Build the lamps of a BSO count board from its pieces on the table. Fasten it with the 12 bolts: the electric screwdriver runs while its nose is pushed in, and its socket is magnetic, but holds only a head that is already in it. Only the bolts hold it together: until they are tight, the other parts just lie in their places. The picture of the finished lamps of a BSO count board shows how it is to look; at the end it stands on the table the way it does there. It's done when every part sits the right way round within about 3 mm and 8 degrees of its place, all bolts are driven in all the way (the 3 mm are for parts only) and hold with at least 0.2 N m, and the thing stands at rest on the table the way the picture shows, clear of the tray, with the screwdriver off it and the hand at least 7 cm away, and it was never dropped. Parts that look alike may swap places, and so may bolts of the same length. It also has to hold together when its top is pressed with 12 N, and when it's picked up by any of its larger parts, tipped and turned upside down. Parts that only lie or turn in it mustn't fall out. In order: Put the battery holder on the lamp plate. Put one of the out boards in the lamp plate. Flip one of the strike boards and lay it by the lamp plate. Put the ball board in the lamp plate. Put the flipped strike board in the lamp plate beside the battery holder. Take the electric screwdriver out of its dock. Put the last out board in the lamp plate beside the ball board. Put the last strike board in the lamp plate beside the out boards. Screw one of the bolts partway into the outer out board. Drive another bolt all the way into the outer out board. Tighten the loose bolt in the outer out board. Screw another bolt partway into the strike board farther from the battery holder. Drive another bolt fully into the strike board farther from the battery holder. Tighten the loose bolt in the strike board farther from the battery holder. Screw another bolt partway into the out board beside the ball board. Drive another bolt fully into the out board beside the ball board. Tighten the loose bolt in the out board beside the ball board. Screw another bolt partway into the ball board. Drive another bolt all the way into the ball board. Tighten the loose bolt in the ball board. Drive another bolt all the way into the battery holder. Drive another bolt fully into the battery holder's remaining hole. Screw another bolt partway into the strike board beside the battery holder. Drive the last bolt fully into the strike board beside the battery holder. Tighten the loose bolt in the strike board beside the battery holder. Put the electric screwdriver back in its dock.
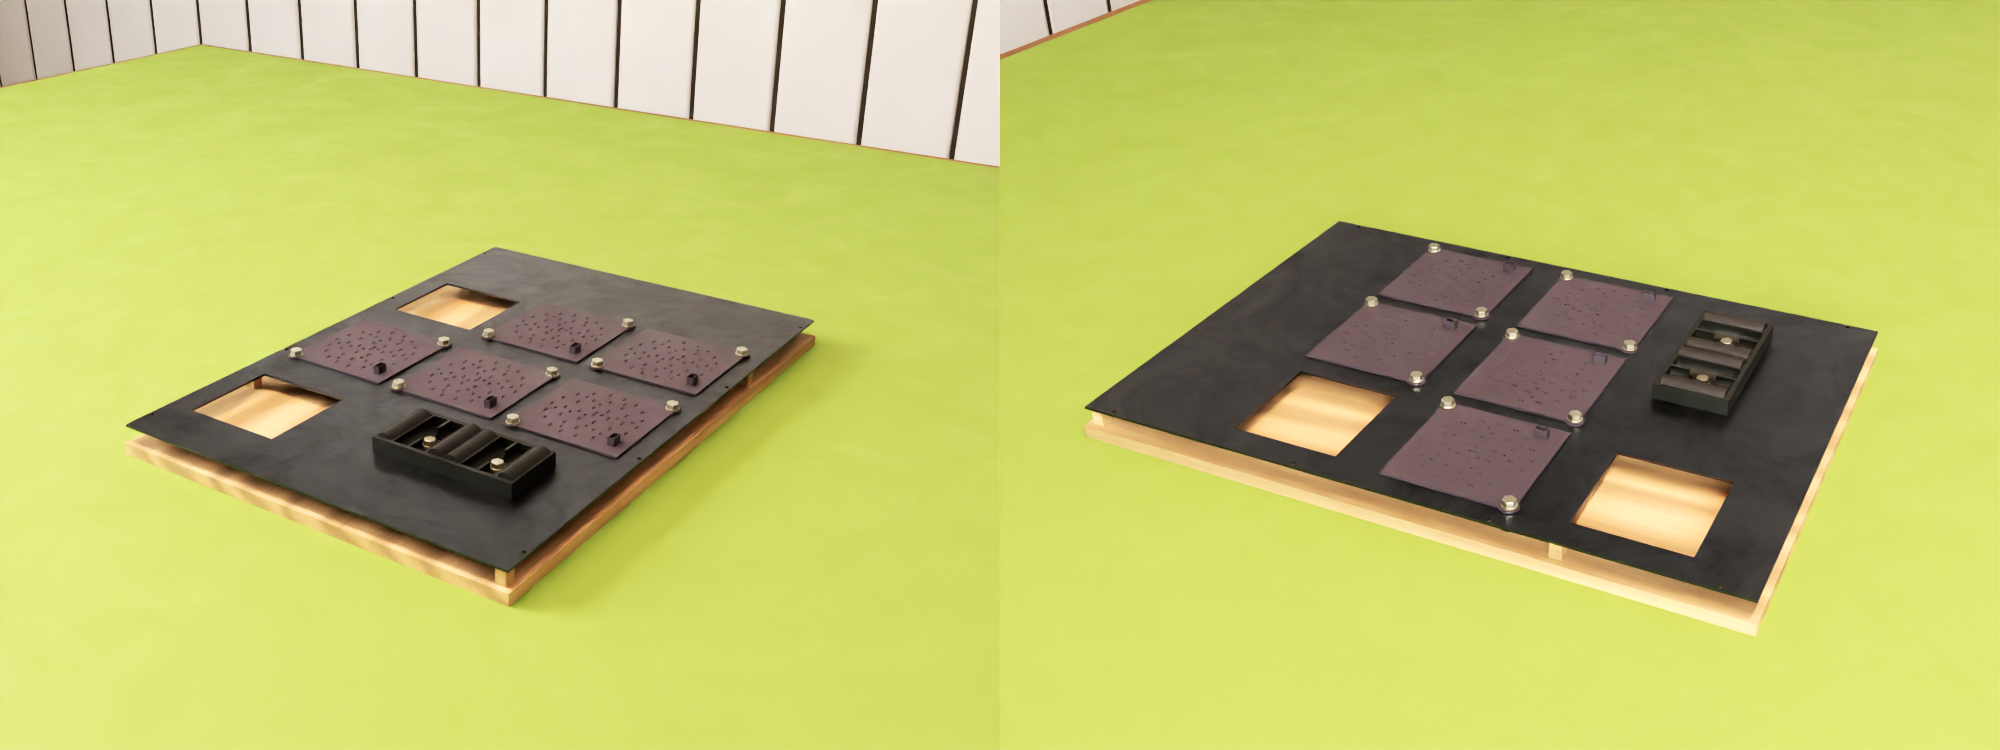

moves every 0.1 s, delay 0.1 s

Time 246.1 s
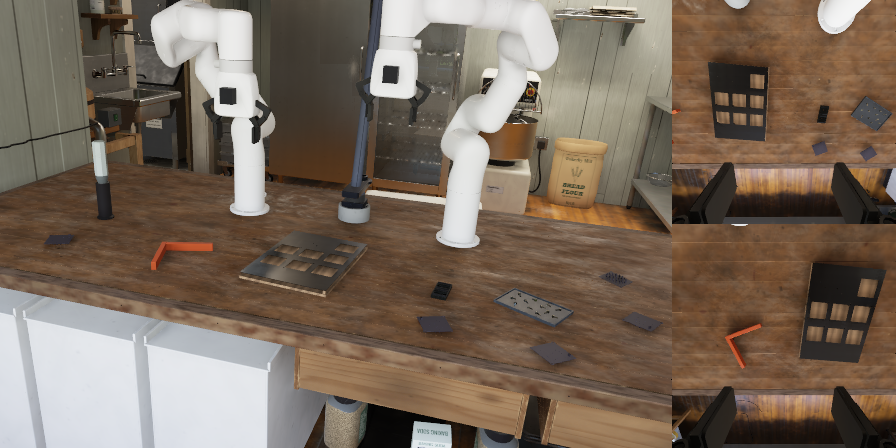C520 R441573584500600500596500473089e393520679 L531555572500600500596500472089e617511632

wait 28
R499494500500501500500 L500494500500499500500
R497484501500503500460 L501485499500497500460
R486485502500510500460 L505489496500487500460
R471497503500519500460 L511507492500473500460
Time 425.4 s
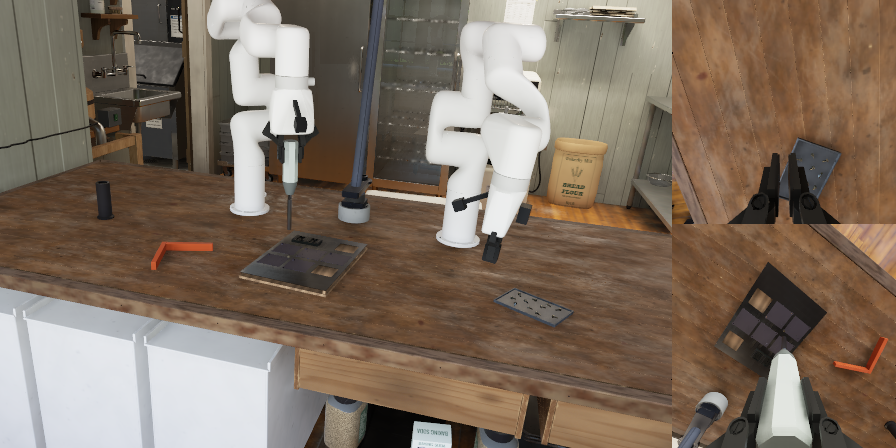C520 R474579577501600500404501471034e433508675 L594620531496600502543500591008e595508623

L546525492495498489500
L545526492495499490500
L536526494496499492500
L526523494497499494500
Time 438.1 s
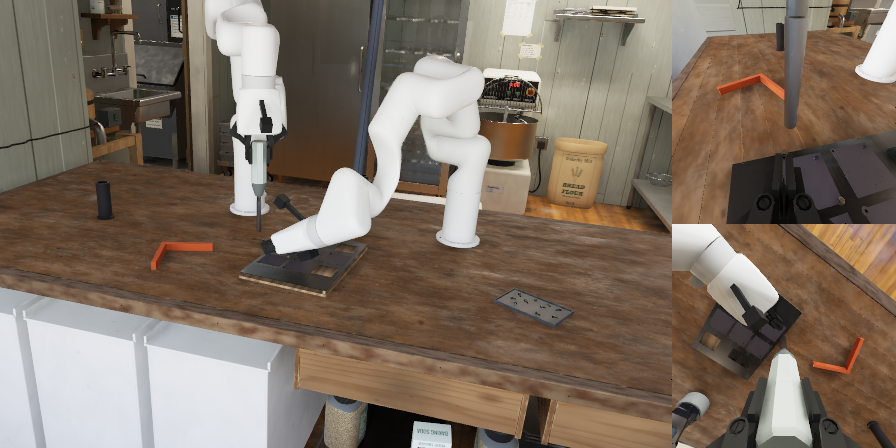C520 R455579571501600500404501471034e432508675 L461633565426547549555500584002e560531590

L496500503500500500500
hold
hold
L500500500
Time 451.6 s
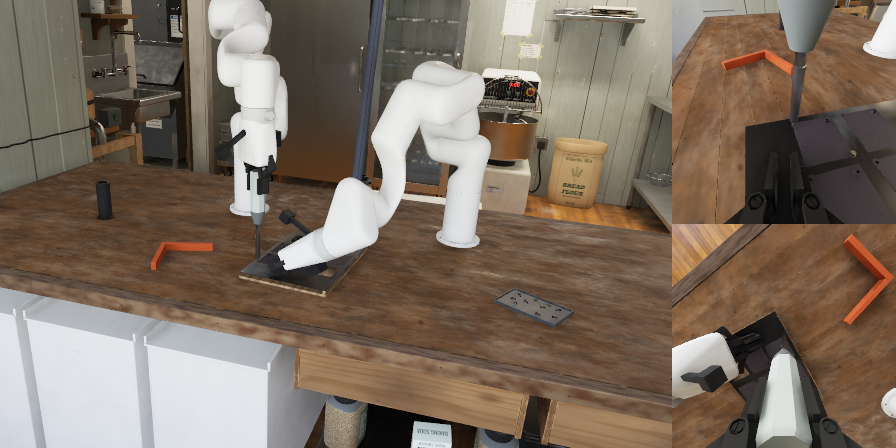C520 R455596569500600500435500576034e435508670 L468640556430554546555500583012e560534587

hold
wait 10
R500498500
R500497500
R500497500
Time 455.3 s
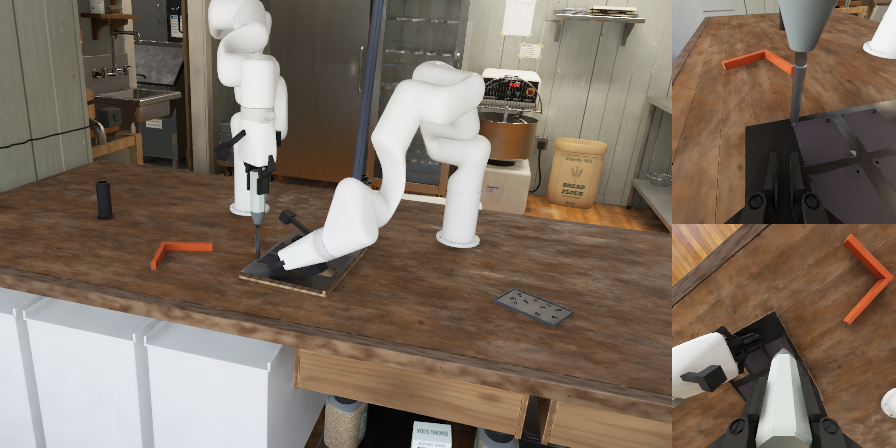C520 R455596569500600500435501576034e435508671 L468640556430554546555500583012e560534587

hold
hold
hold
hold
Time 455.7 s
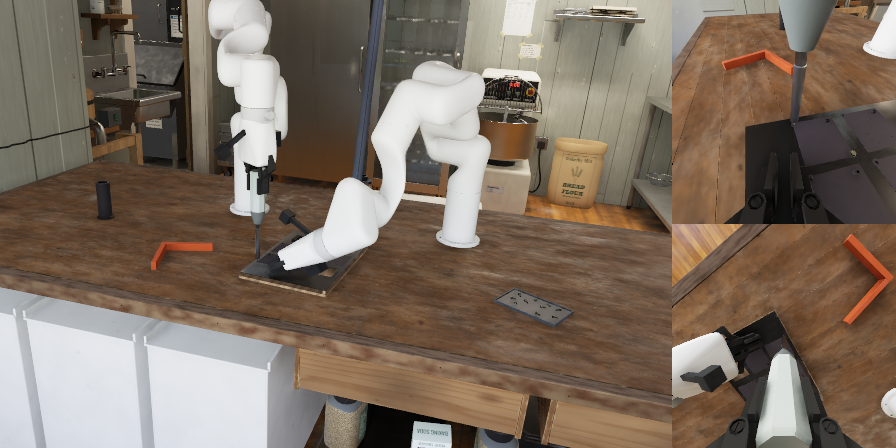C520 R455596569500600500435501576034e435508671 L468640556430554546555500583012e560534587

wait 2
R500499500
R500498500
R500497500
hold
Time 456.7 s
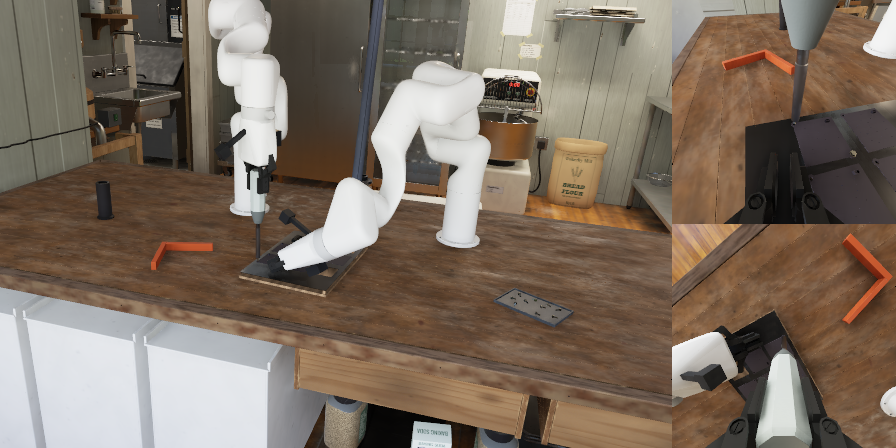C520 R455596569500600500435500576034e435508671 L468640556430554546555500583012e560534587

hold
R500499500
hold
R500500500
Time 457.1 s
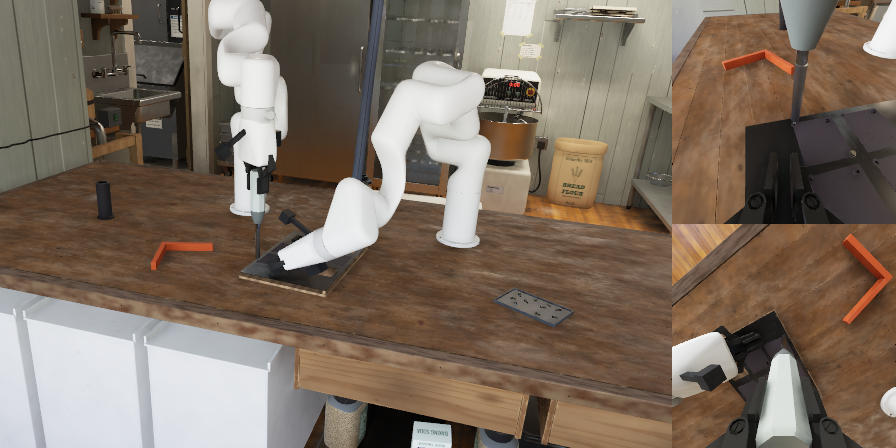C520 R455596569500600500435500576034e435508671 L468640556430554546555500583012e560534587

hold
hold
R500499499
hold
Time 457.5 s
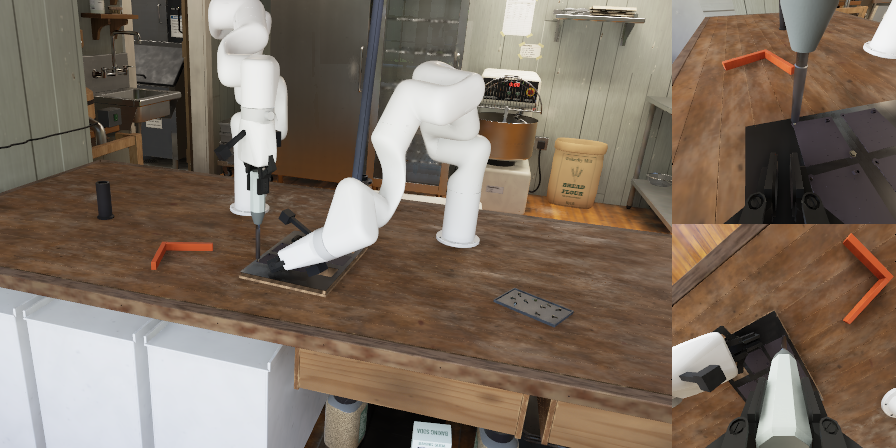C520 R455596569500600500435500576034e435508671 L468640556430554546555500583012e560534587

R500499500
hold
hold
R500499500
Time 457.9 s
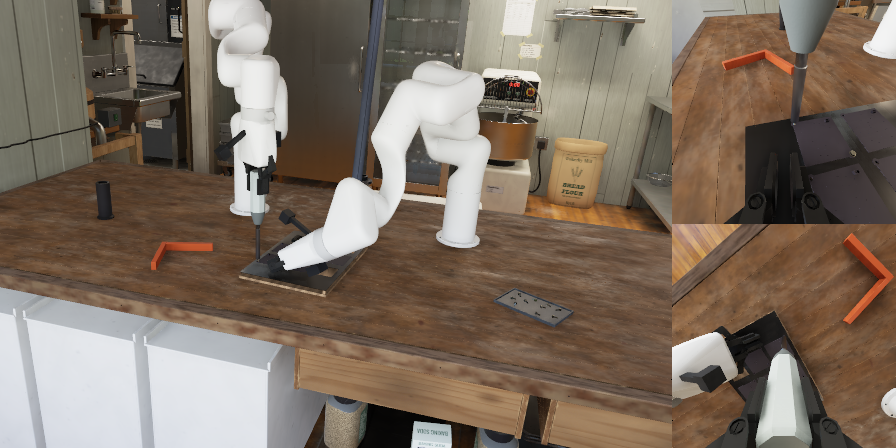C520 R455596569500600500435500576034e435508671 L468640556430554546555500583012e560534587

hold
hold
hold
hold
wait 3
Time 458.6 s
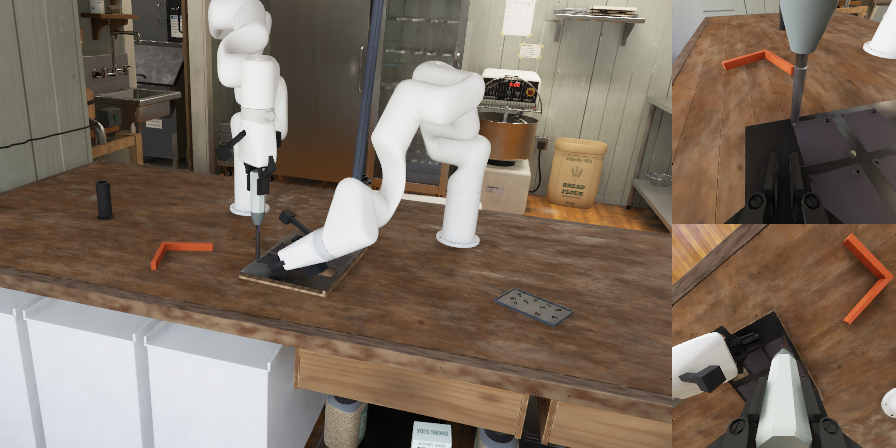C520 R455597569500600500435500576034e435508671 L468640556430554546555500583012e560534587

hold
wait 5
R501500499
hold
R501500499
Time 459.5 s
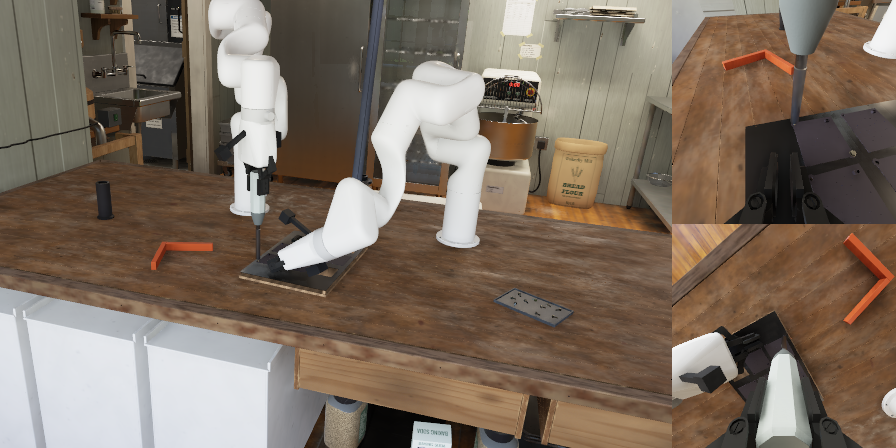C520 R455597569500600500435500576034e435508670 L468640556430554546555500583012e560534587

hold
R500500500
R500500500
R500500500
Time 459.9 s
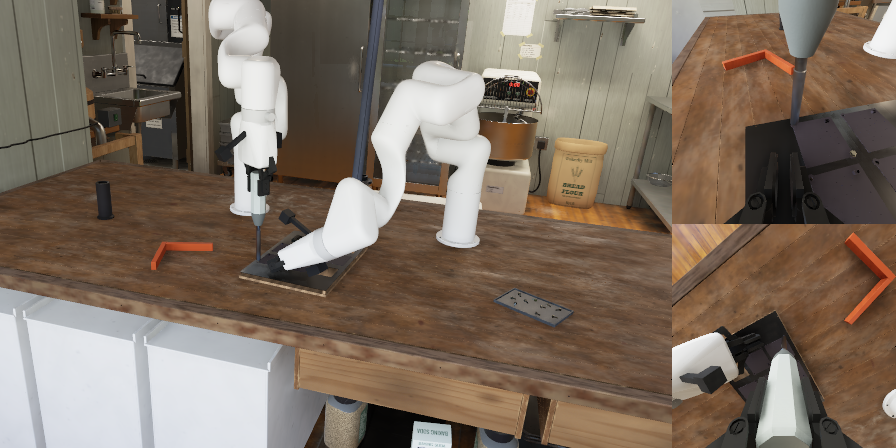C520 R456597569500600500435500576034e435508670 L468640556430554546555500583012e560534587

R500500500
hold
hold
R499499500
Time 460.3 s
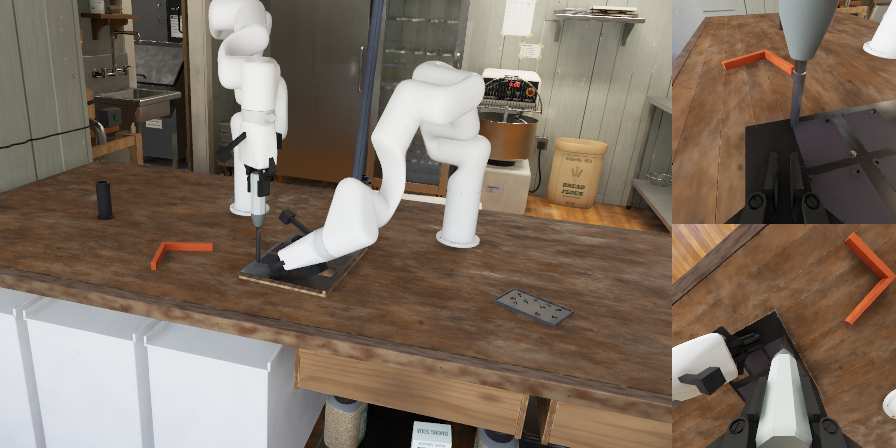C520 R456597569500600500435500576034e435508670 L468640556430554546555500583012e560534587

R499500500
hold
R500500500
hold
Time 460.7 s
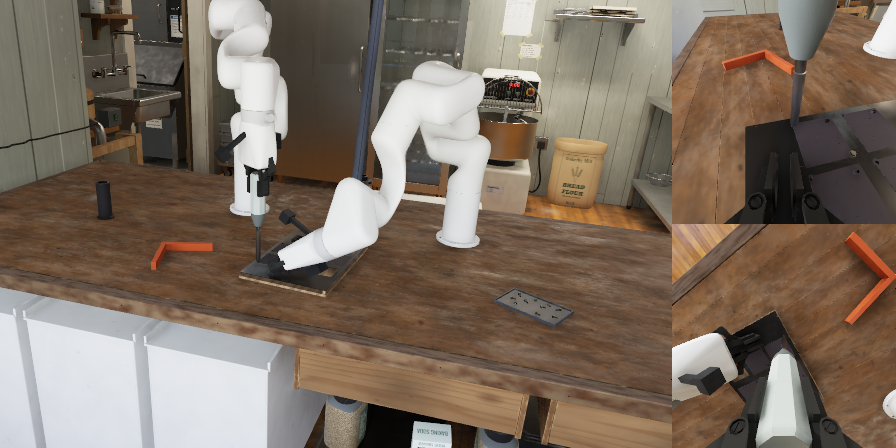C520 R455597569501600500435501576034e435508670 L468640556430554546555500583012e560534587

hold
hold
hold
hold
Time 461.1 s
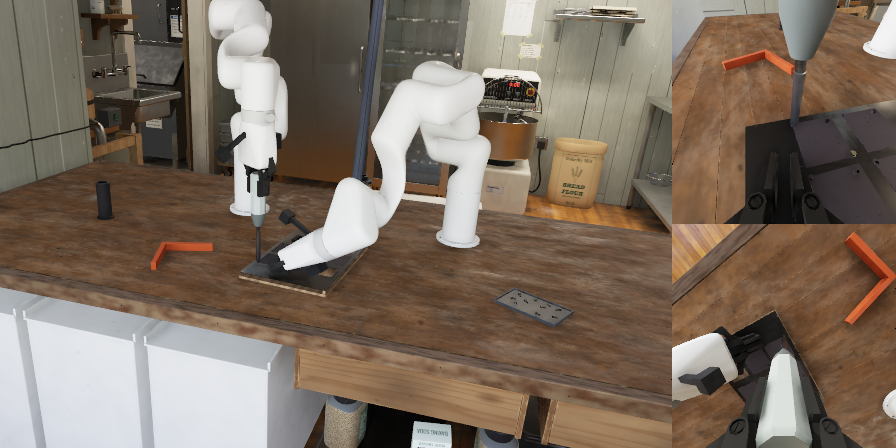C520 R455597569501600500435501576034e435508670 L468640556430554546555500583012e560534587

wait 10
R500501500
R500502500
R500503500
R500504500
R500505500 L500505500
R500505501
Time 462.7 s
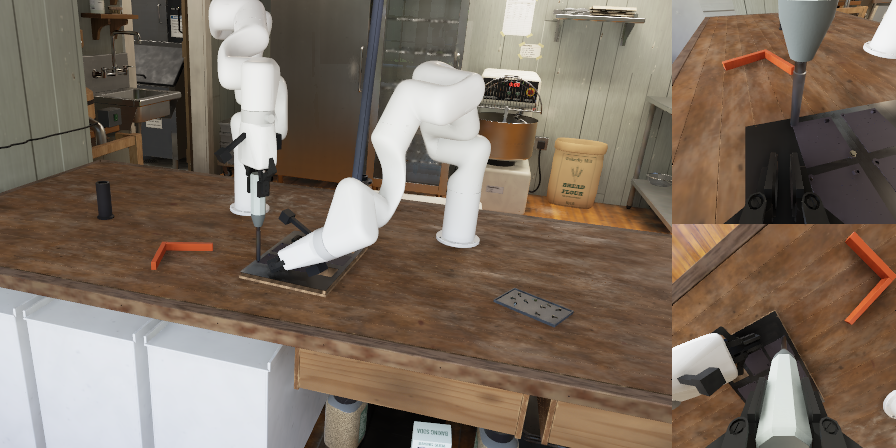C520 R455598569500600500435500576034e435508670 L468640556430554546555500583012e560534587

hold
R500504501
hold
hold
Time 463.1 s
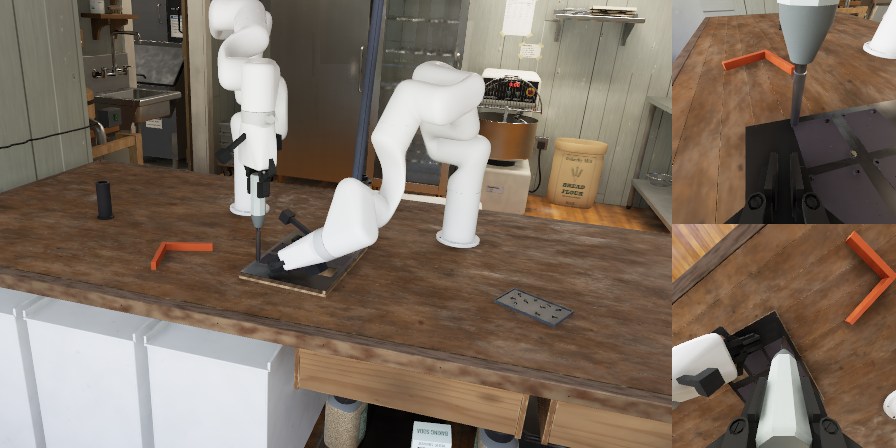C520 R455598569500600500435500576034e435508670 L468640556430554546555500583012e560534587

hold
hold
hold
hold
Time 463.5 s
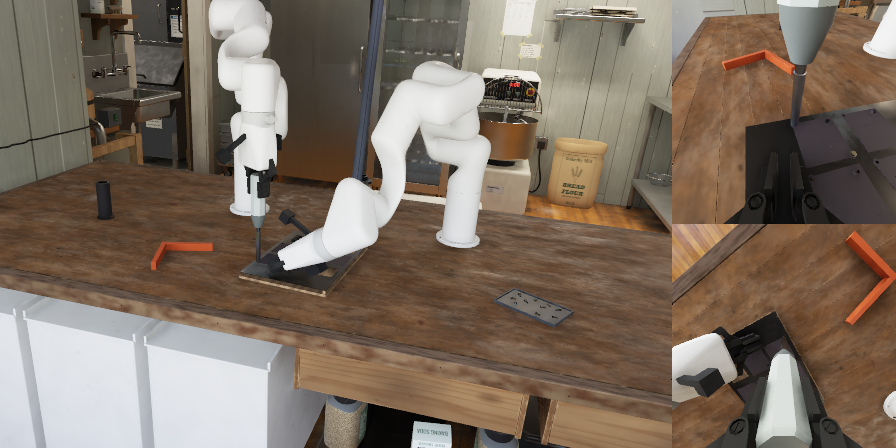C520 R455598569500600500435500576034e435508670 L468640556430554546555500583012e560534587

hold
hold
hold
hold
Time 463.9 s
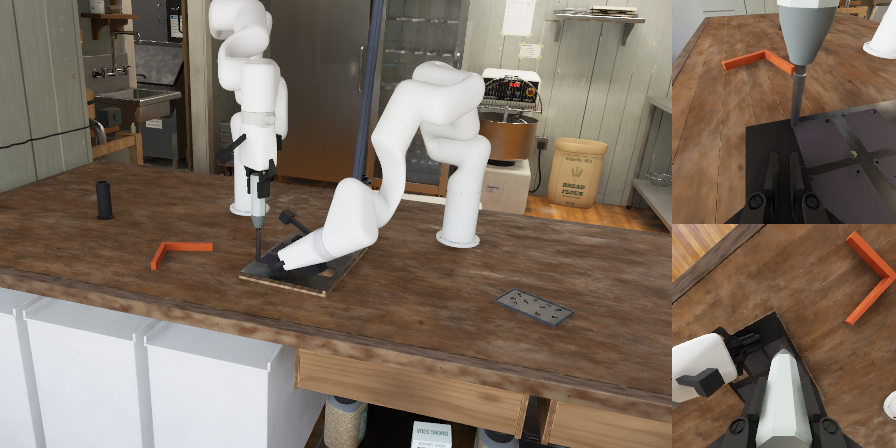C520 R455598569500600500435500576034e435508670 L468640556430554546555500583012e560534587

hold
hold
hold
hold
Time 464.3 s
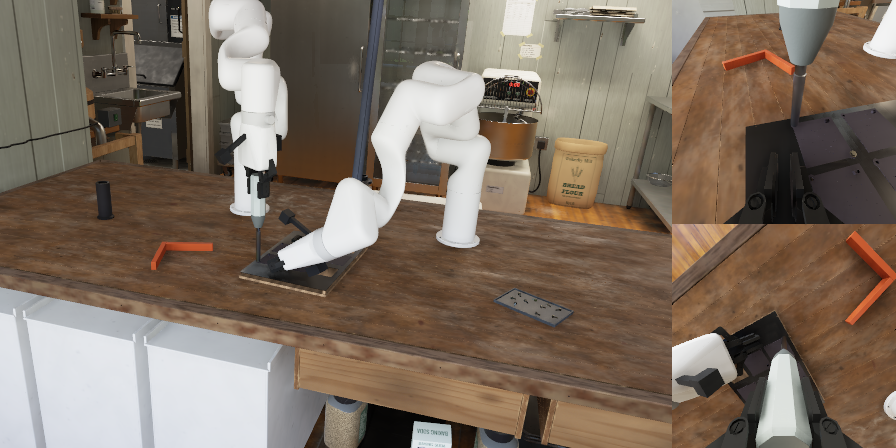C520 R455598569500600500435500576034e435508670 L468640556430554546555500583012e560534587

hold
hold
hold
hold
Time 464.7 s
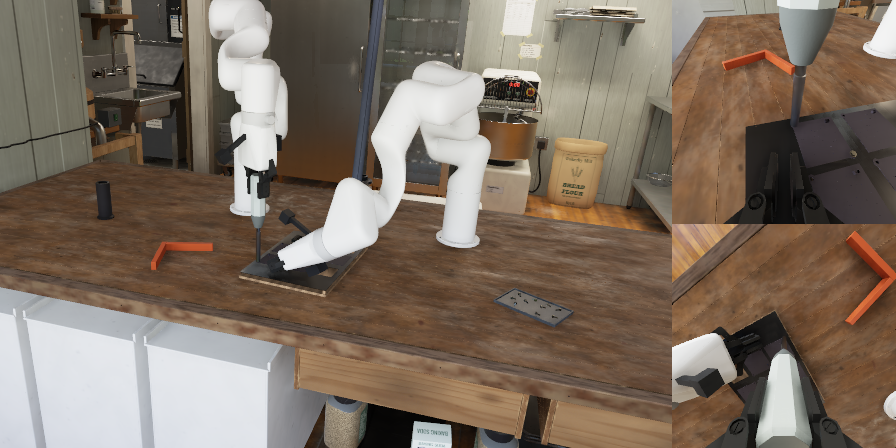C520 R455599569500600500435500576034e435508670 L468640556430554546555500583012e560534587

hold
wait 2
R500503500
R500504500
hold
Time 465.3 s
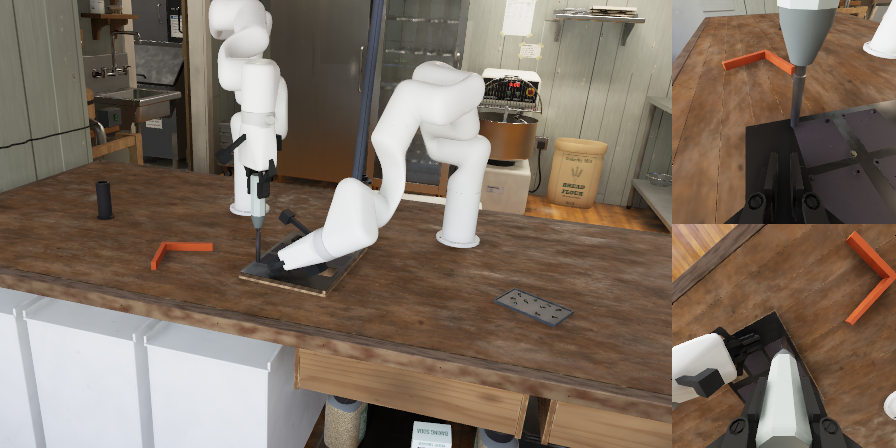C520 R455599569500600500435500576034e435508669 L468640556430554546555500583012e560534587

R500504501
R500505501
hold
R500505501
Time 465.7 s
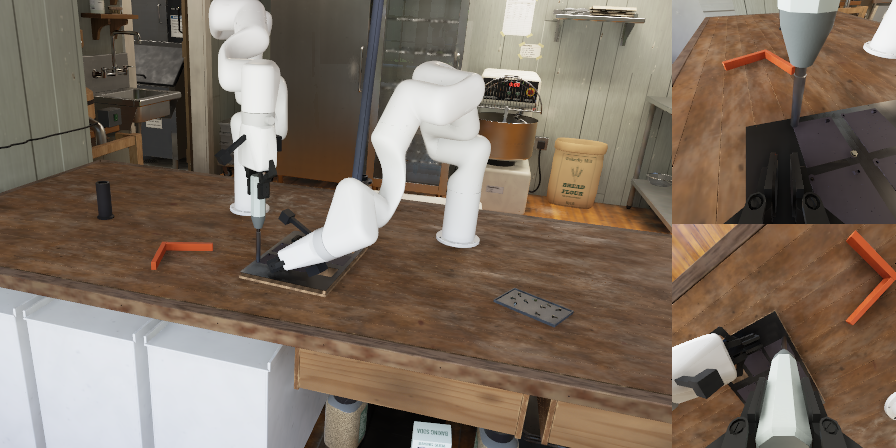C520 R456599569500600500435500576034e436508669 L468640556430554546555501583012e560534587

hold
hold
hold
hold
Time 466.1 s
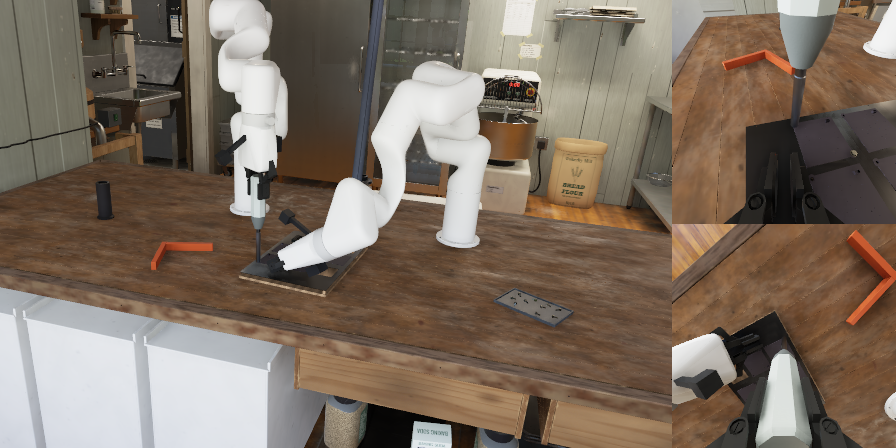C520 R456599569500600500434500575034e435508669 L468640556430554546555501583012e560534587

hold
hold
hold
hold
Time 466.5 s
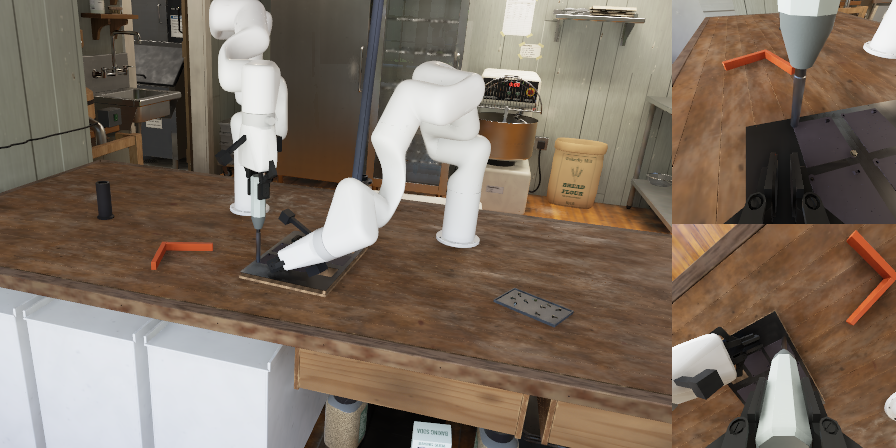C520 R456599569500600500434500576034e436508669 L468640556430554546555501583012e560534587

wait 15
R500503501
R500502500
R500500500
R500499500
R500498501
R500497500
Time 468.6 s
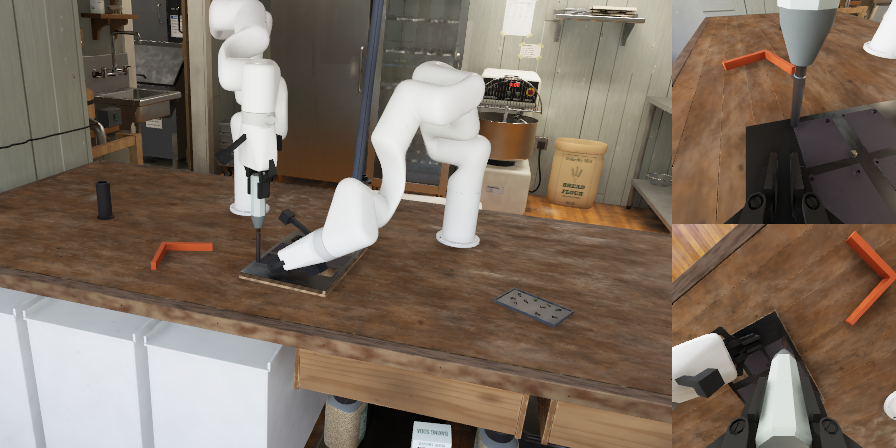C520 R456598569500600500434500576034e435508670 L468640556430554546555501583012e560534587

R500495500
R500492500
R502488501
R505485501
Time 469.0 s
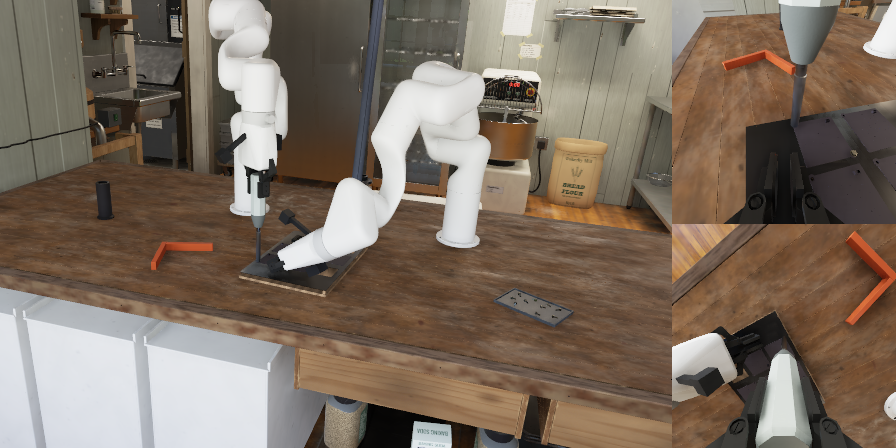C520 R456597569500600499435501576034e435508671 L468640556430554546555501583012e560534587

R513491506
R523495510
R529498513
R529499513
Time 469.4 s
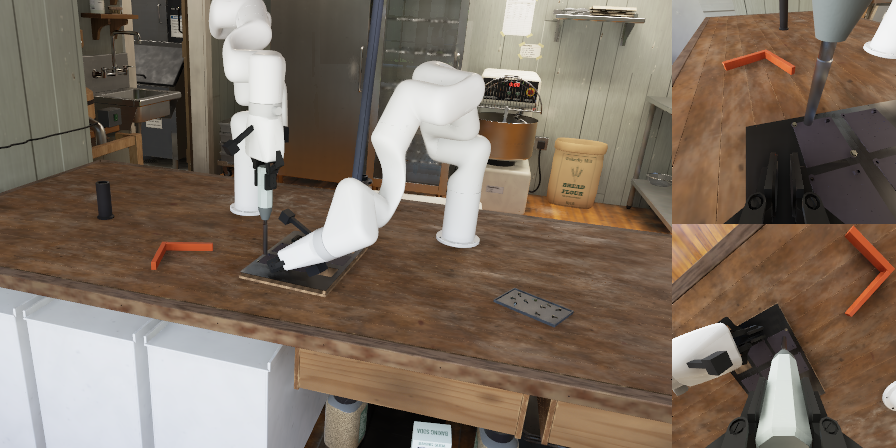C520 R463594572500600500434500576034e435508673 L468640556430554546555501583012e560534587

R525499511
R520501509
R511504506
R504505502
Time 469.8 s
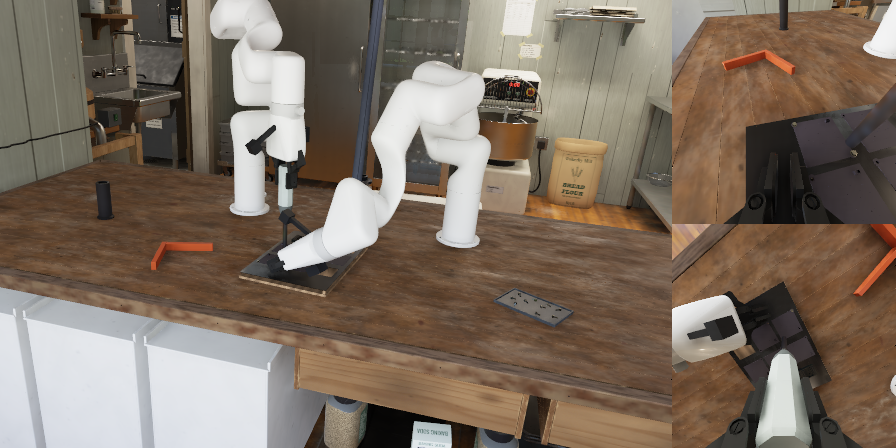C520 R473594577500600500435500576034e435508674 L468640556430554546555501583012e560534587

R501504500
hold
R500499500
hold
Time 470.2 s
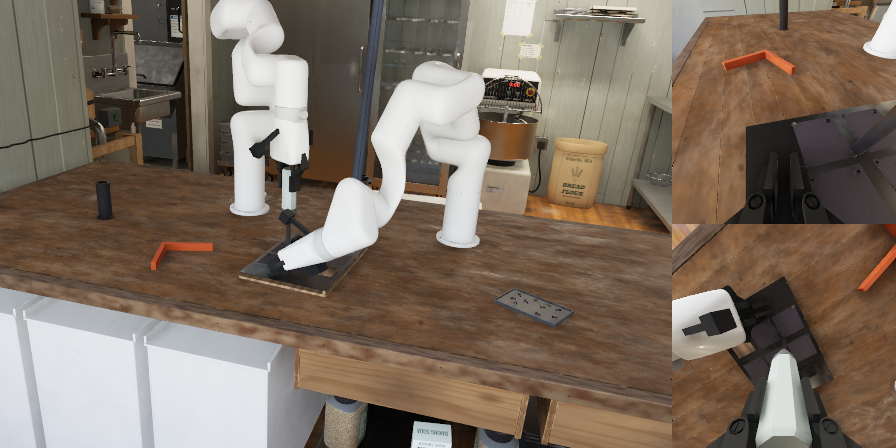C520 R473596577500600500435500576034e436508673 L468640556430554546555501583012e560534587

hold
hold
hold
hold
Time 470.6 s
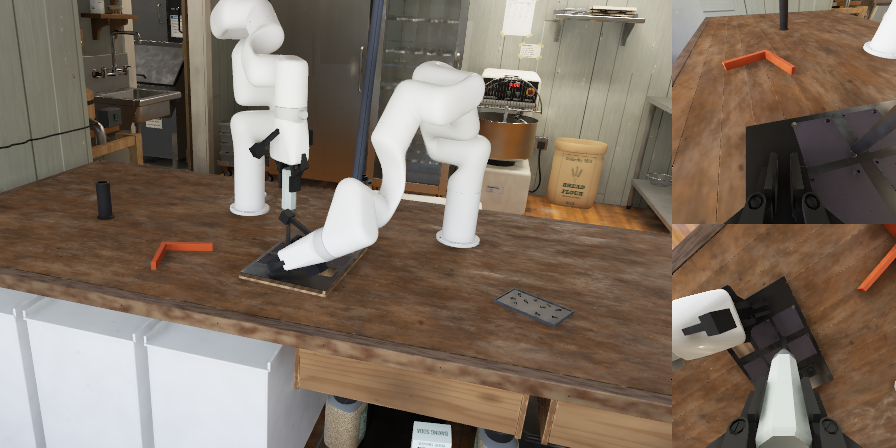C520 R473596577500600500435500576034e435508673 L468640556430554546555501583012e560534587

hold
hold
hold
hold
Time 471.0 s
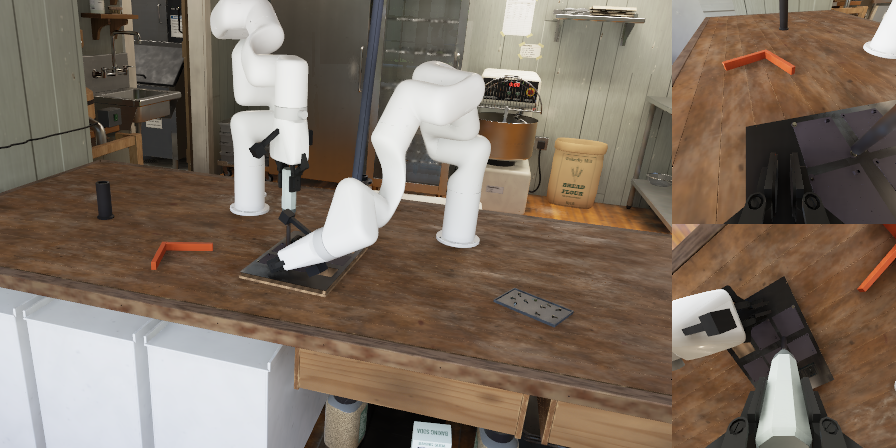C520 R473596577500600500435500576034e435508673 L468640556430554546555501583012e560534587

hold
hold
R500501500
R500502500
